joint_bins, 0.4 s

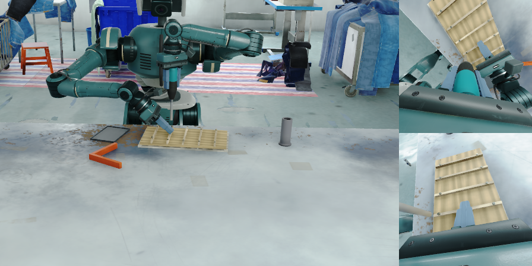R joints 70 33 -79 105 -92 49 -19, 444 44 40, 7 73 -68, 99 -10 0, 0. L joints 107 25 -82 106 -70 100 124, 371 48 193, -1 -1 -100, 63 -78 0, 38. Torso joints 240. Base. Camera 2244 73 705, -94 4 -35, 3 100 3

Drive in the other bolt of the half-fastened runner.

128 128 128 128 128 128 128 0 128 128 128 128 128 128 128 64 128 128 128 128
